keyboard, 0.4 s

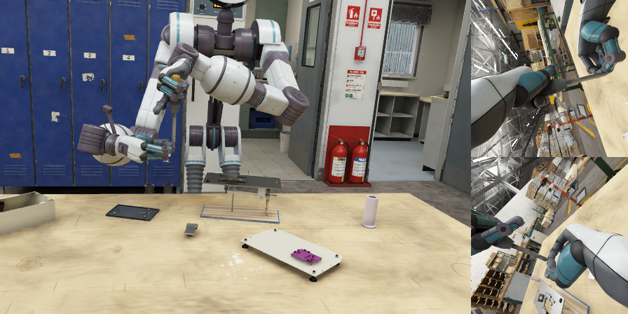R -163 281 1216, 94 2 34, 34 14 -93, 0, tips 24 51 133, 28 65 135, 9 55 79. L -118 134 1170, 63 41 -66, 71 5 70, 0, tips 85 -118 98, 31 -41 86, 8 -44 69. Base. Camera 532, 2 24 97, 100 -6 0

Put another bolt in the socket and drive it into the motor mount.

R> a2 r1 s2
